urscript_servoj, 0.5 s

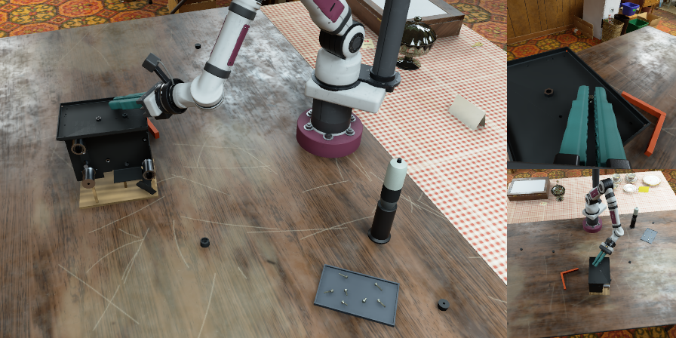R joints 24 36 111 -118 69 -54, 343 -383 204, 0 -93 -36, -100 0 1, 7. Camera 1024 250 795, -68 -31 -66, -42 91 1
servoj([0.4275, 0.6356, 1.9438, -2.0513, 1.2086, -0.9494])
rq_move(234)

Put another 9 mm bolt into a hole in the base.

servoj([0.4273, 0.6338, 1.9429, -2.0488, 1.2088, -0.9536])
rq_move(217)
